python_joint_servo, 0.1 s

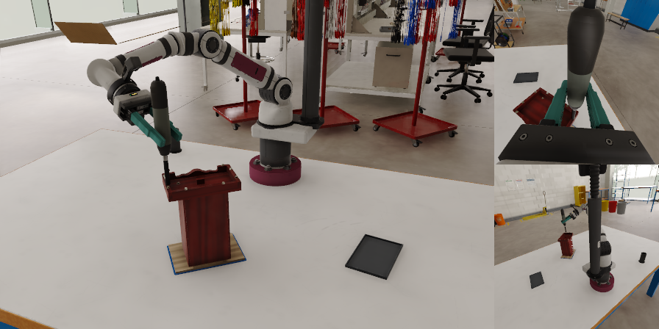R joints 27 51 52 29 111 40, 550 -31 325, 31 86 -41, 94 -34 0, 32. Camera 1274 463 649, -83 -37 -41, -40 92 -2
arm.servo_j([0.468, 0.886, 0.906, 0.507, 1.933, 0.695])
arm.gripper.move(0.032)

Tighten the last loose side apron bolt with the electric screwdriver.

arm.servo_j([0.504, 0.843, 0.943, 0.473, 1.982, 0.659])
arm.gripper.move(0.000)
